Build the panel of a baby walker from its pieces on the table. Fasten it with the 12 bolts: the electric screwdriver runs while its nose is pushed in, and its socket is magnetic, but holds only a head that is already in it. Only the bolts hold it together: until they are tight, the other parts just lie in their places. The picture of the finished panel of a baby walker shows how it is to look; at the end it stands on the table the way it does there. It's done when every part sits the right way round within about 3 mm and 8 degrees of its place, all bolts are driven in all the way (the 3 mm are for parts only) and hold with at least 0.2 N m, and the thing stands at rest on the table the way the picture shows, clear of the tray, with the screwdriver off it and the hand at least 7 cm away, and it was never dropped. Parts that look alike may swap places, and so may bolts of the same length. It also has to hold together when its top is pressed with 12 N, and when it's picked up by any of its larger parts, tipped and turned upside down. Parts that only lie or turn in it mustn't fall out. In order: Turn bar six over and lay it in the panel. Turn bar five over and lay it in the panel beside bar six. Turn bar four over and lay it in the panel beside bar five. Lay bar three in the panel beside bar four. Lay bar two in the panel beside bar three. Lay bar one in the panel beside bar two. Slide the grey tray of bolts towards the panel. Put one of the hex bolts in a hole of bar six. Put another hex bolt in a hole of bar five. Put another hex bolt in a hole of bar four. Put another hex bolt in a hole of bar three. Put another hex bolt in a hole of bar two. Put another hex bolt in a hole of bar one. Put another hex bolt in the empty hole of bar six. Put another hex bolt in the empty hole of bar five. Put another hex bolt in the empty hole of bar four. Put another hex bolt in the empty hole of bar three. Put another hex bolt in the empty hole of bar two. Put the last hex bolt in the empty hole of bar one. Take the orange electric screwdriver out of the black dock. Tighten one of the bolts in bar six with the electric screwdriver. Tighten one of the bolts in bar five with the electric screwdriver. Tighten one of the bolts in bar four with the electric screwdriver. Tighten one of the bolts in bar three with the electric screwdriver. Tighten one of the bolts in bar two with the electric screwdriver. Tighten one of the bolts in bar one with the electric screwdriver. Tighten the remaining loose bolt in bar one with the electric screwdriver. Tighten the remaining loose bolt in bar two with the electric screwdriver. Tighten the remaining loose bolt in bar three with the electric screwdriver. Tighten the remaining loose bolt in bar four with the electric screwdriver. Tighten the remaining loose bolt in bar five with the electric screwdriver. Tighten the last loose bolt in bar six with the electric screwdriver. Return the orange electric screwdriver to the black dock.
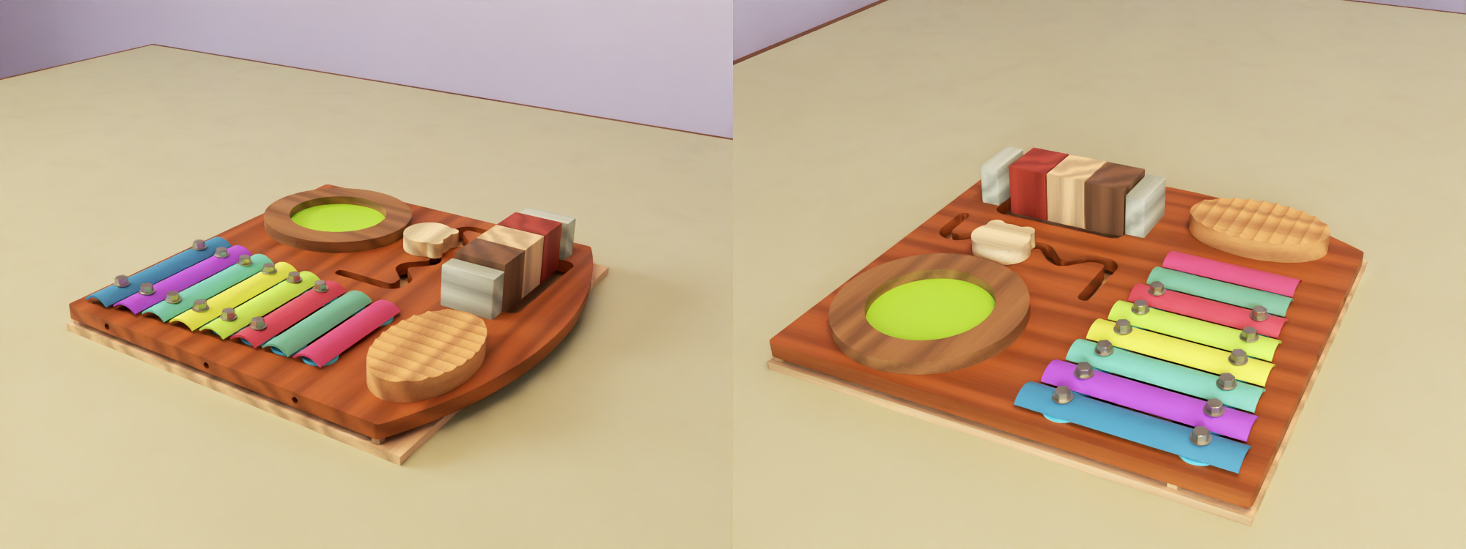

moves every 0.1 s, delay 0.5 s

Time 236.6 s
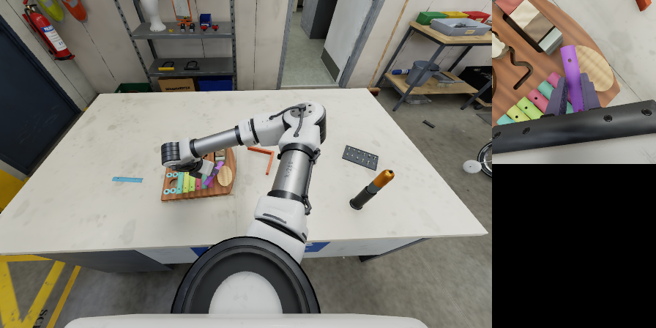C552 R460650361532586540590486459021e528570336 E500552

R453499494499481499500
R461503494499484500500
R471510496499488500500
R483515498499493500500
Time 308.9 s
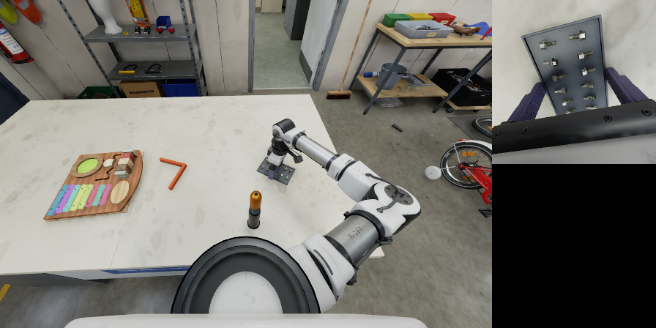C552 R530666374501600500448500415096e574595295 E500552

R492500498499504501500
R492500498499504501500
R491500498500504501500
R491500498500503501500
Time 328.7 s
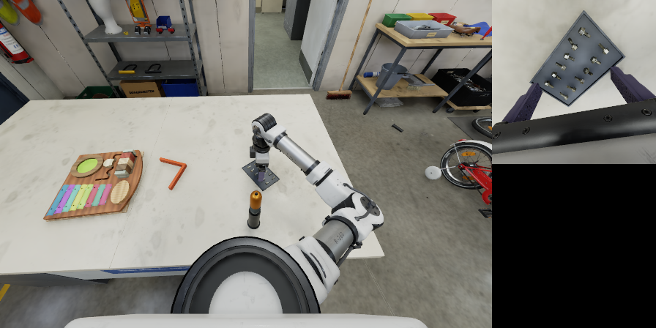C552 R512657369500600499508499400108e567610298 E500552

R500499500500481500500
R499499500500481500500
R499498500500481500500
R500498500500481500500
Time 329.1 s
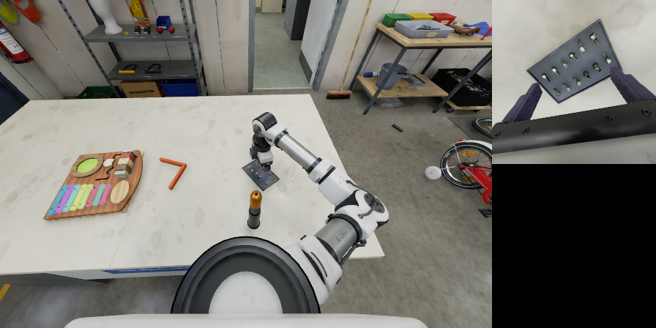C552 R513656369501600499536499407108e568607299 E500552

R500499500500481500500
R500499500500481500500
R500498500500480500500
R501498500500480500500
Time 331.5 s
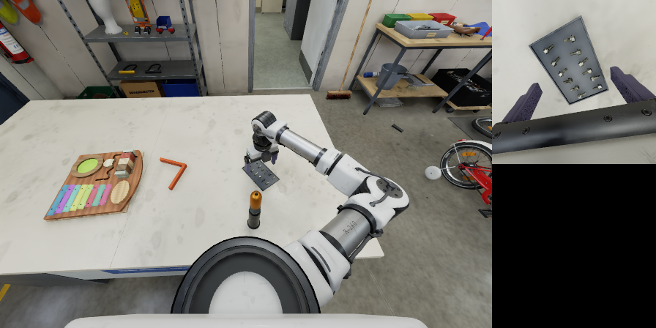C552 R513655369502600500589498547108e571594300 E500552

R500500500
hold
hold
Re502489501
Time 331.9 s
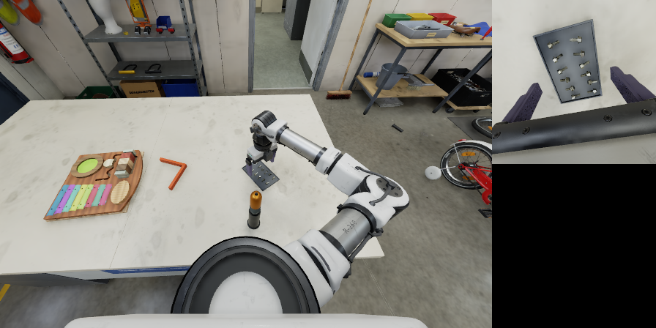C552 R513655369502600500580499559108e571594300 E500552

Re503474504
Re502464505
Re500462506
Re498461506
Re495463506
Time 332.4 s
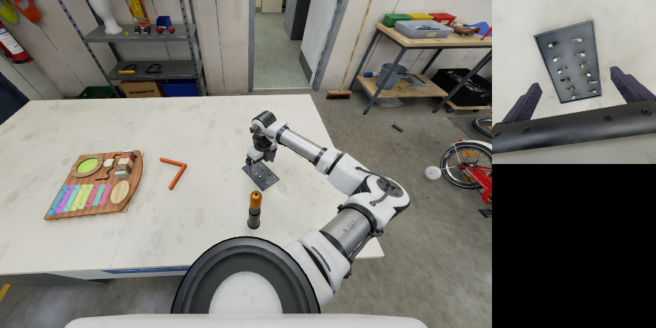C552 R513655369502600500580499559108e571593301 E500552

Re493460507
Re493470505
hold
hold
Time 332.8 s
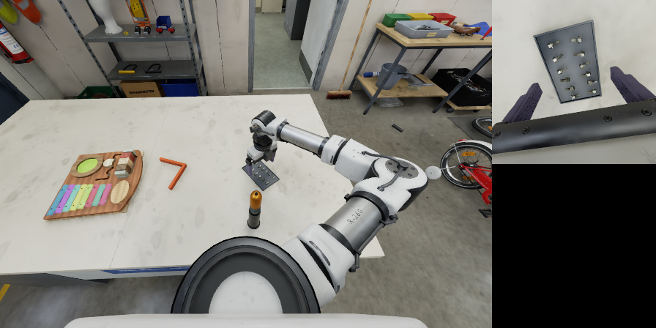C552 R513654369502600500580498559108e571577303 E500552

hold
hold
hold
hold
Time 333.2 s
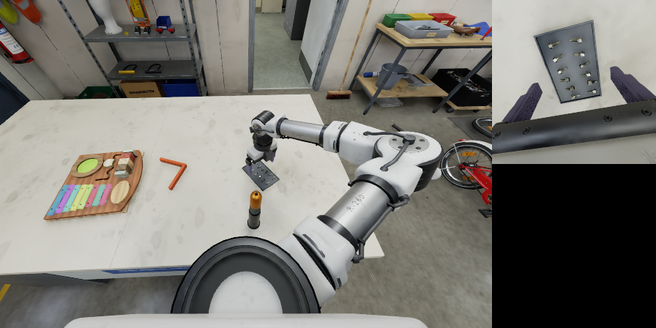C552 R513654369502600500580498559108e569565306 E500552

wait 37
R500501500
R500507499
R500514498
R500519498500500501500
R500519499
R501517499
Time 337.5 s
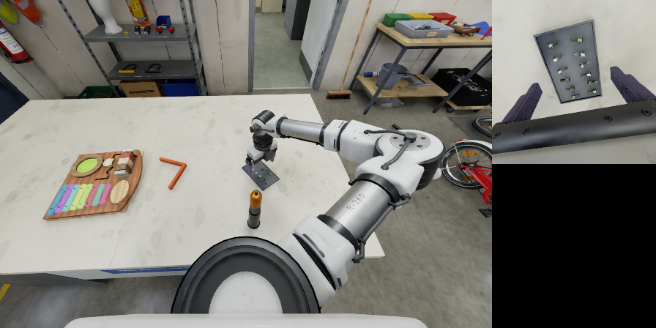C552 R513654369502600500580498559108e569565305 E500552

R500513499
R500508500
R500504501
R500502501
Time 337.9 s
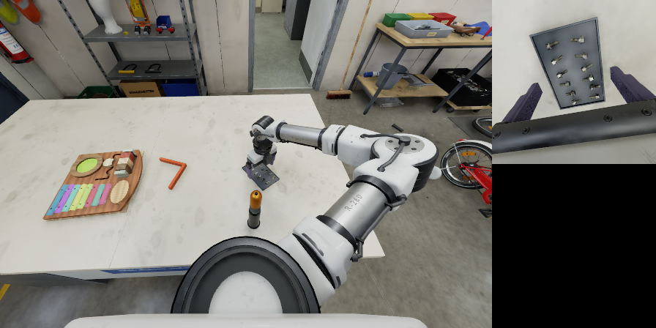C552 R513661368501600500580499559108e569569306 E500552

hold
hold
R500500500500500500491
hold
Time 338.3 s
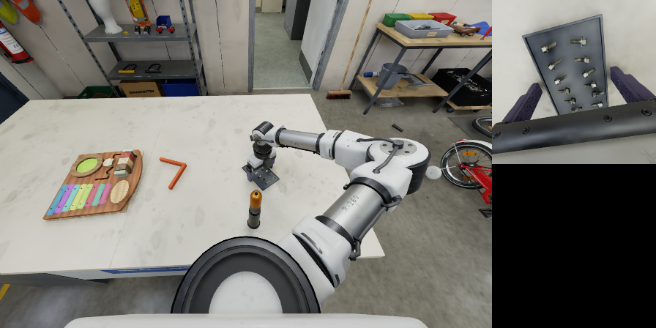C552 R513665368501600500580499559108e568571306 E500552

hold
hold
R500500500500500500495
hold
R499500500500500500490
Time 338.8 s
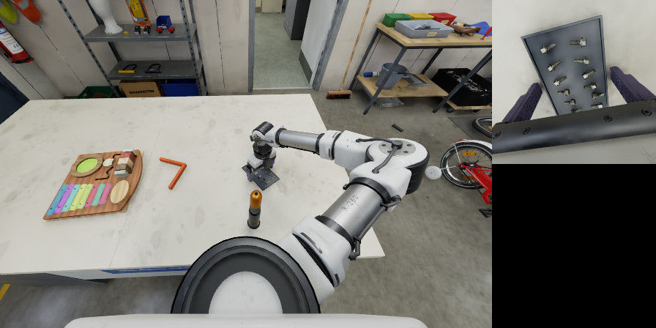C552 R513665368501600500580499559103e568571307 E500552

hold
hold
hold
hold
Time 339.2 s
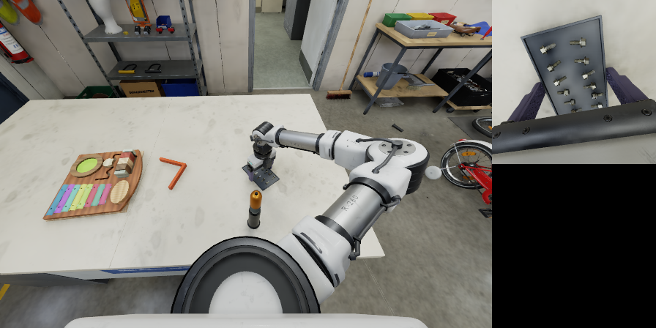C552 R513665368501600500580499559096e568571307 E500552

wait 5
R499500499500501500500
R498499499
R496499499
R495499499500502500500
R495499499
R495499500500502500500
R495499500500503500500
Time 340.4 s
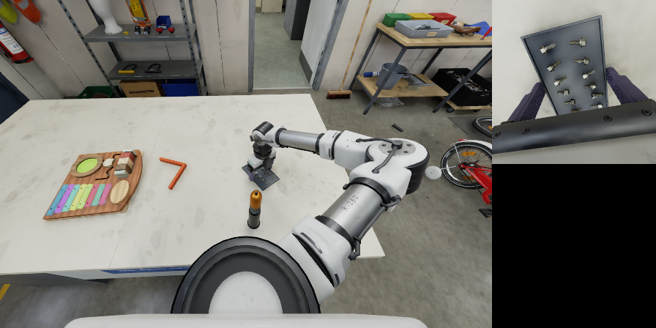C552 R513665368501600500581499559096e568571306 E500552

R495499499500503501500
R494499499500503501500
R493499499500503501500
R492499499500504501500
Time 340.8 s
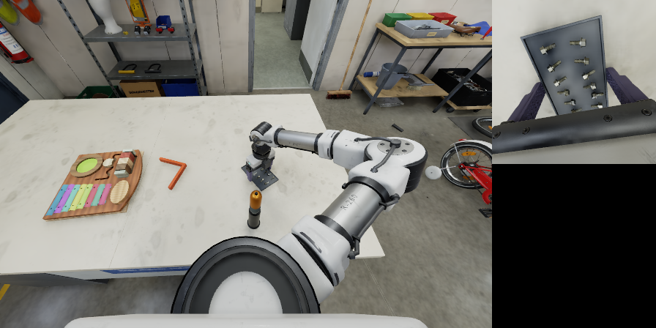C552 R512665368502600500582499557096e568571307 E500552

R492499499500504501500
R492499499500504501500
R491499498500504501500
R491499498500504501500
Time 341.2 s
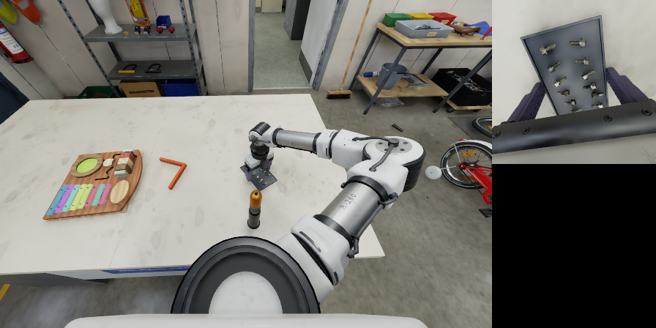C552 R510665368502600500584499554096e567571308 E500552

R491499498500503501500
R492499498500503501500
R492499498500504501500
R492499499500504501500
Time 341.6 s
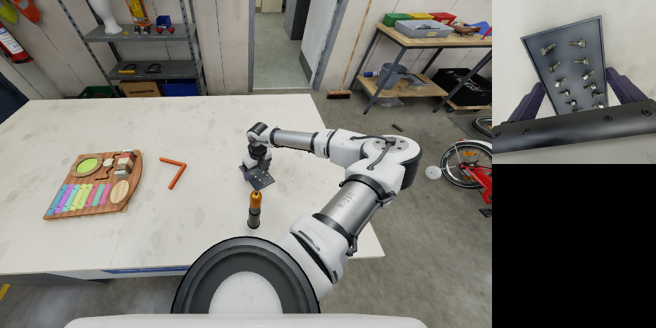C552 R508665367502600500587498549096e566571309 E500552

R491499499500504501500
R491499499500504500500
R491499499500504501500
R491500499500504501500
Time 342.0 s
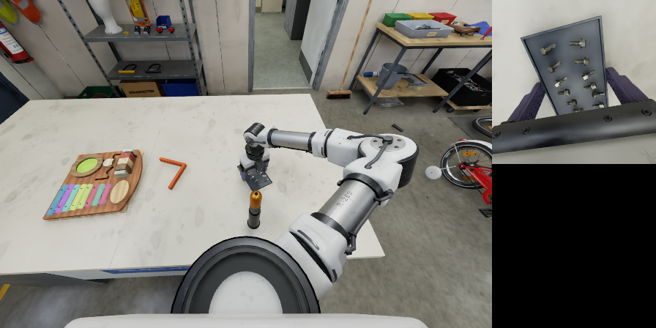C552 R505665367502600500589498545096e566571310 E500552

R491500499500503501500
R491500498500504501500
R491500498500504501500
R491500498499504501500
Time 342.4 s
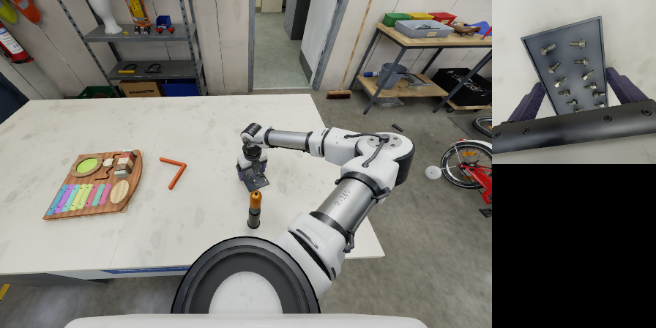C552 R503665366502600500592498540096e564571311 E500552

R490500498500504501500
R490500497500504501500
R491500498500504501500
R491500498500504501500
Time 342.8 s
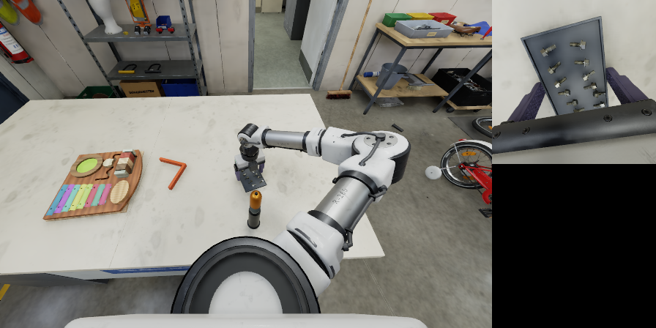C552 R501665366502600500593498536096e563572312 E500552

R491500498500504501500
R491500498500504501500
R491500498499504501500
R490500498499505501500
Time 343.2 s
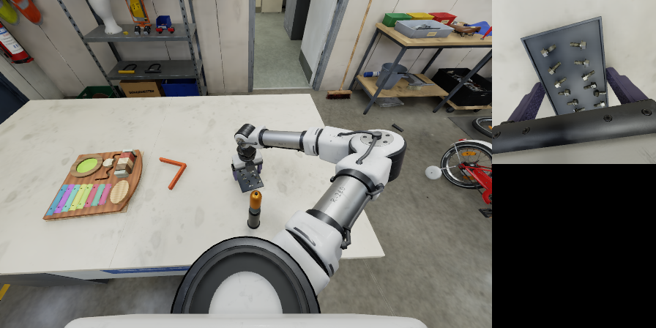C552 R498665366502600500595498531096e562572314 E500552

R491500497500505501500
R491500497500504501500
R490499498500505501500
R490499498500504501500
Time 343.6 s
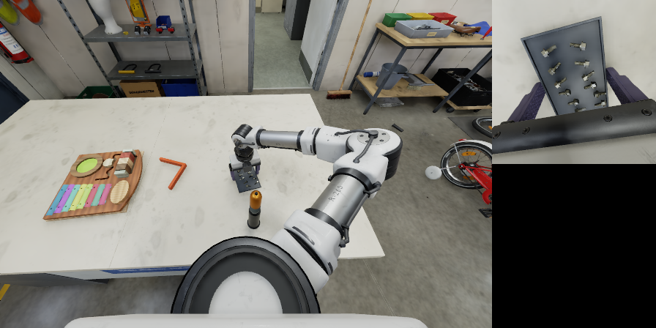C552 R496665365502600500597498526096e561572315 E500552

R491499498500504501500
R491499498500504501500
R492499499500505501500
R492499499500504501500
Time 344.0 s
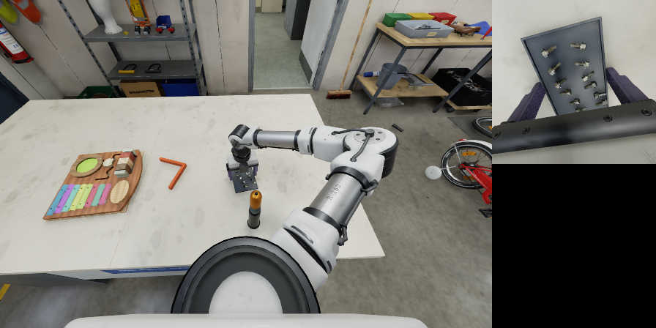C552 R493665365502600500598498520096e560572316 E500552

R492499499500504501500
R492499498500504501500
R492499498500504501500
R492499499500504501500
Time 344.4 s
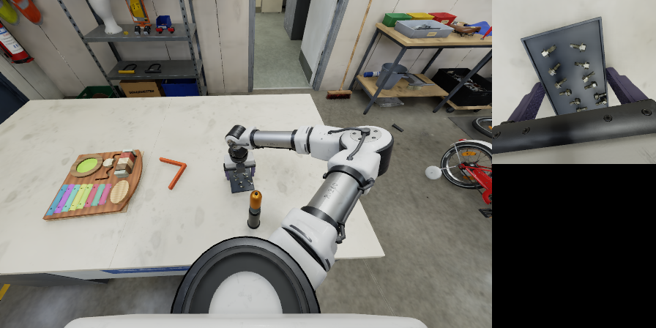C552 R490665364502600500599498515096e559572317 E500552

R492499499500503501500
R493499499500503501500
R494499499500503501500
R494499499
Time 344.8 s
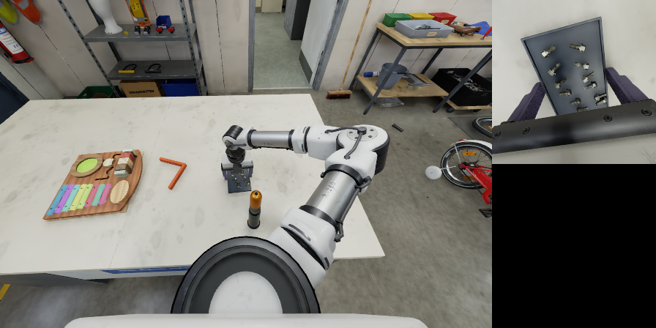C552 R488665364502600500600498510096e558573318 E500552

R494499499500502501500
R495499499500502501500
hold
R497499500500501501500
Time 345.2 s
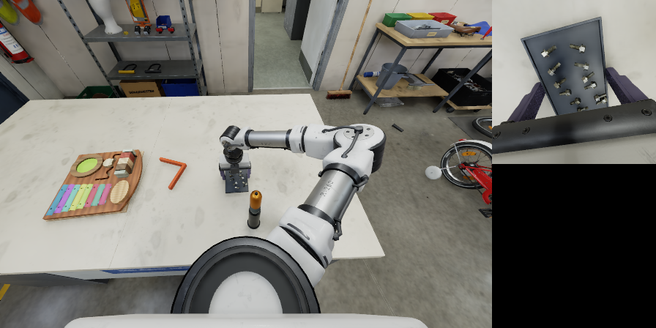C552 R486665363502600500600498506096e557573319 E500552

R498499500
R499499500500501501514
R499499500500501501512
hold
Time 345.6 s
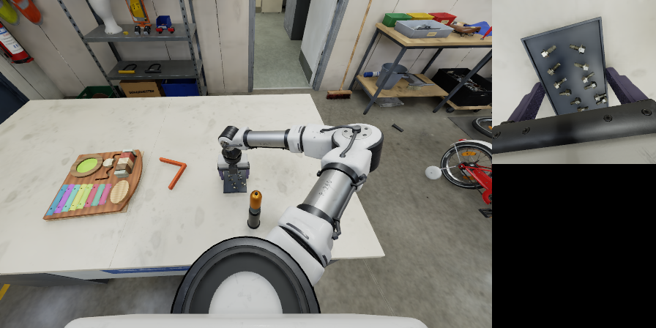C552 R485665363502600500600498504096e556573320 E500552

hold
hold
hold
hold
hold
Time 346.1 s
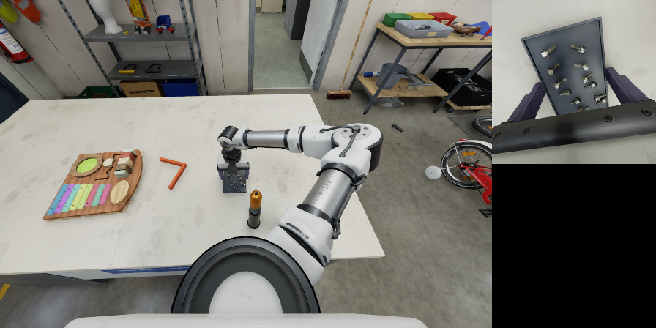C552 R485665363502600500600498504096e556573320 E500552

hold
hold
hold
hold
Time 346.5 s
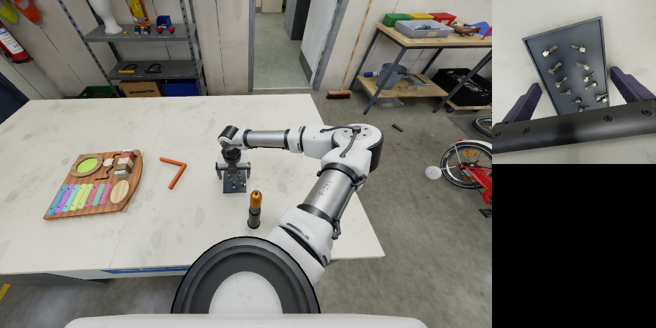C552 R484665363501600500600499503108e556573320 E500552

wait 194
R500496500
R500490500
R499482500
R498475500
R498472500
R499470500
R500474499
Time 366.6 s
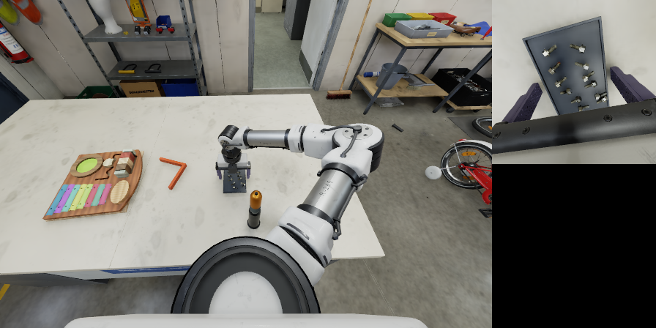C552 R484663363501600500600499503108e556572319 E500552

R501480500
R501489500
hold
R500499500
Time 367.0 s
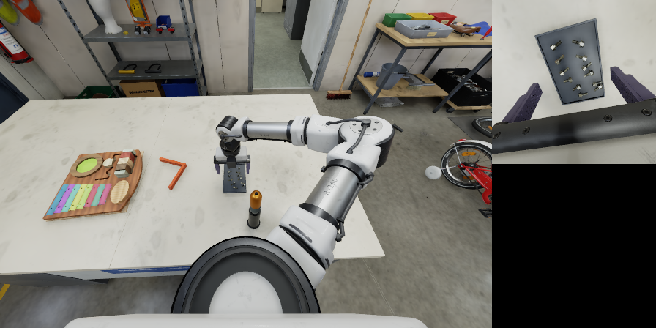C552 R484652363501600500600499503108e557566318 E500552

hold
hold
hold
B500502500
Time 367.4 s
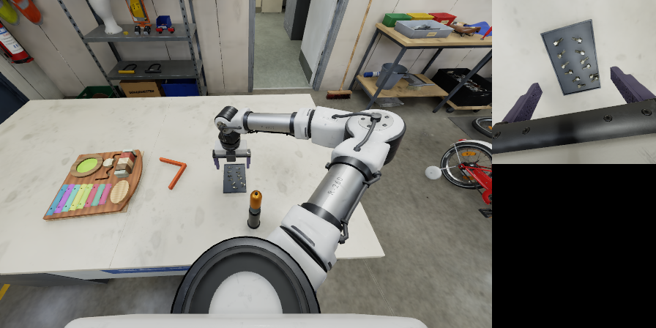C552 R484646363501600500600499503108e558563317 E500552

B499505500
B499508500
B499511500
B498514500
B497517500
B497520500
B497523500
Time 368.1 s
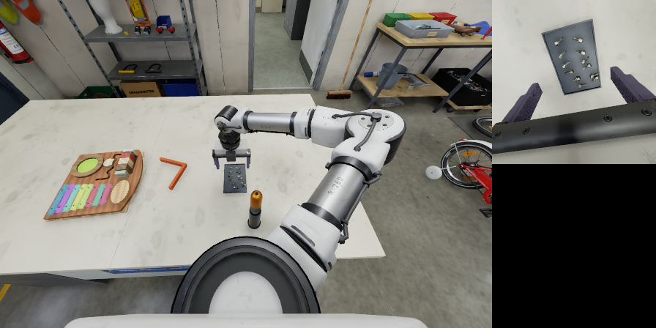C552 R484646363501600500600499503108e557563317 E500552

B497525500
B497528501
B496530501
B495533500
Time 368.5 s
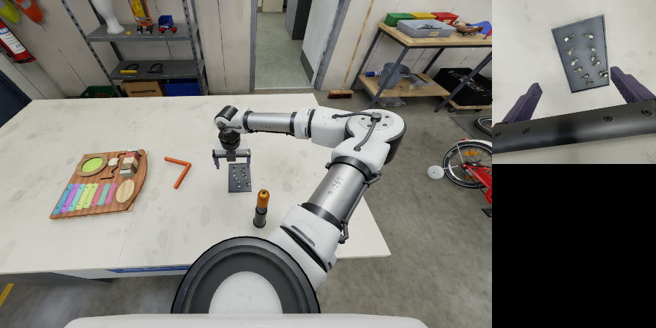C552 R484646363501600500600499503108e556563317 E500552

B495535500
B495537500
B495538500
B495540500
